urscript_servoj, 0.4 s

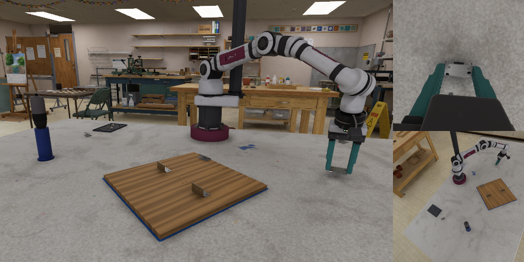R joints -47 69 49 -10 82 -148, 318 419 30, -25 7 -97, 26 97 0, 41. Camera 1015 151 295, -95 -20 -26, -21 98 2
servoj([-0.8163, 1.2011, 0.8615, -0.1675, 1.4326, -2.5745])
rq_move(125)

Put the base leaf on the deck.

servoj([-0.7896, 1.0499, 1.1214, -0.1033, 1.3089, -2.5290])
rq_move(138)
